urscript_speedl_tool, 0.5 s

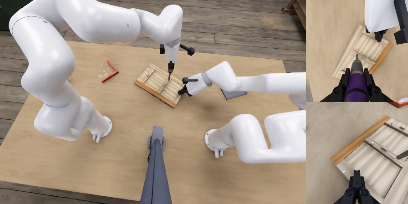R 177 727 400, -70 71 -10, -15 0 99, 0. L 100 582 497, 11 99 -1, -11 0 -99, 29. Camera 785, 0 91 41, 100 0 0

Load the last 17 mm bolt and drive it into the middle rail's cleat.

speedl(in_tool([-0.001, -0.002, 0.002, 0.00, 0.00, 0.00]), a=5) # right
rq_move(255) # right
speedl(in_tool([-0.001, 0.000, 0.015, 0.00, 0.00, 0.00]), a=5) # left
rq_move(255) # left
